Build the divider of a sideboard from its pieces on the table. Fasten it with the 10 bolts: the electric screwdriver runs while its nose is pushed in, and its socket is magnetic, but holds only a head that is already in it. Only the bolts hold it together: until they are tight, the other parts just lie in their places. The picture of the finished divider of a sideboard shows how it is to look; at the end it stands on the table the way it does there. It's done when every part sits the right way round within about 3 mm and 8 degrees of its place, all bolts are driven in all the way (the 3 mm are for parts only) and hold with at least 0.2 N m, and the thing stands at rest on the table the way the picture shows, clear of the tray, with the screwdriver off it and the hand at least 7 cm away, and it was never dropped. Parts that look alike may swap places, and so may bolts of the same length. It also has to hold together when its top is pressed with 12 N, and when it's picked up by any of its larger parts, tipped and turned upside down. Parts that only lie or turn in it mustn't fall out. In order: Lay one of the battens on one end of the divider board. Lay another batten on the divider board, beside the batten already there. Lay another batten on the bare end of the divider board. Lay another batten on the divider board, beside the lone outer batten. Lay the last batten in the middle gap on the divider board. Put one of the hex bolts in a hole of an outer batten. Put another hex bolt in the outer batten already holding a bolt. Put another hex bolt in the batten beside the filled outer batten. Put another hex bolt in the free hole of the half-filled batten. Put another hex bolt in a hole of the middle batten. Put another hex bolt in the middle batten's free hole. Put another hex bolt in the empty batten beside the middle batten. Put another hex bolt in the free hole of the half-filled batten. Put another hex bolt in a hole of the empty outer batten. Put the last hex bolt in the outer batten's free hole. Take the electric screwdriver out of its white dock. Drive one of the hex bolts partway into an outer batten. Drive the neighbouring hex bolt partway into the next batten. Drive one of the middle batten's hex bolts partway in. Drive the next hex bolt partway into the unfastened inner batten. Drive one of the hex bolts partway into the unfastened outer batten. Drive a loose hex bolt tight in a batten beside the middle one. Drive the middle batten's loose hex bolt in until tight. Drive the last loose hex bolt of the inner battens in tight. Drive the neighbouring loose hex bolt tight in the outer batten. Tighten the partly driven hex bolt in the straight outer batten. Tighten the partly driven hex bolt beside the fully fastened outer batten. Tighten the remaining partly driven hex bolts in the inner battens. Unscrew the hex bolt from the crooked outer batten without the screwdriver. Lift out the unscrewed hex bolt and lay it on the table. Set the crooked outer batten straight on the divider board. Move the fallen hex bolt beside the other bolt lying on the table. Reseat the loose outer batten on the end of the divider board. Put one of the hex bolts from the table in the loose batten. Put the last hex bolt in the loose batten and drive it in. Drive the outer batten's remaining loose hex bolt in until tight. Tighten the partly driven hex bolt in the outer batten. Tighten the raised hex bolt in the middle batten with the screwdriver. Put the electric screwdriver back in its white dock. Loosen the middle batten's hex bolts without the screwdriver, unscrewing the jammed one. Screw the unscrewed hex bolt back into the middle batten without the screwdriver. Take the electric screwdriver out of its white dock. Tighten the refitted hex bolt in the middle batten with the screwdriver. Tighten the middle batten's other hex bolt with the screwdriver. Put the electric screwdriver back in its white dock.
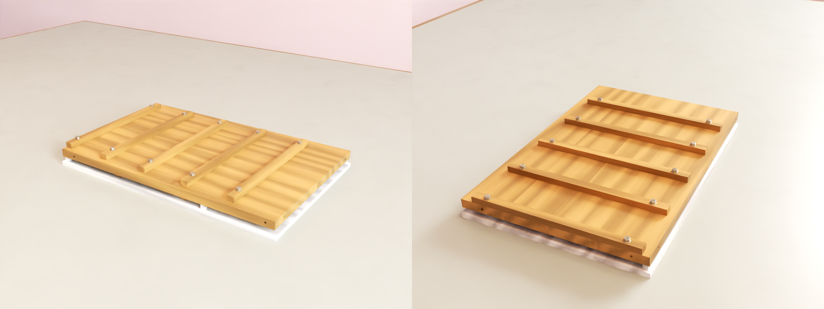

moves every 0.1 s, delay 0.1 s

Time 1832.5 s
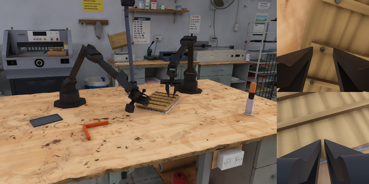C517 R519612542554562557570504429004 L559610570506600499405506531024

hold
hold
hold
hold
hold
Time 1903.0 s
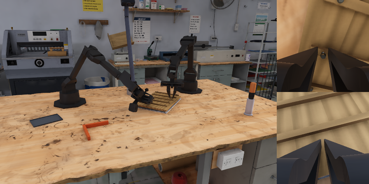C517 R523612546552562559573504432004 L560613570505600498405506530012

hold
hold
hold
hold
hold
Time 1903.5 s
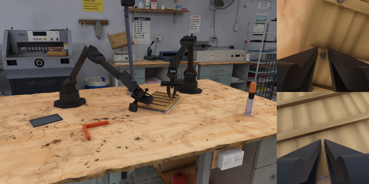C517 R523612546552562559573504432004 L560613570505600498405506530012

hold
hold
hold
hold
hold
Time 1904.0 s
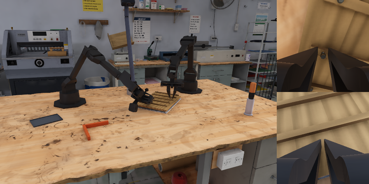C517 R523612546552562559573504432004 L560613570505600498405506530012

L497494498
L497492499
L497492500497500502500
hold
L497491500
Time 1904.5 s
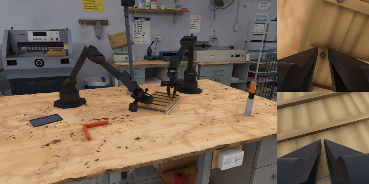C517 R523612546552562559573504432004 L560613570505600498405506530012

hold
L498490498
L498492498498500501500
L498493497
hold
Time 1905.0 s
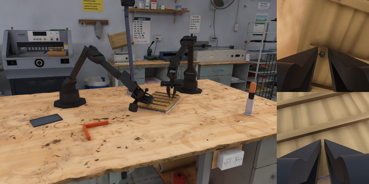C517 R523612546552562559573504432004 L560613571505600498405506530012

hold
hold
hold
hold
hold
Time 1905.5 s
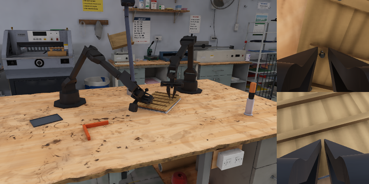C517 R523612546552562559573504432004 L560613571505600498405506530012

hold
hold
hold
hold
hold
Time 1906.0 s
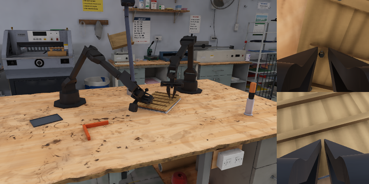C517 R523612546552562559573504432004 L560613571505600498405506530012

hold
hold
hold
hold
hold
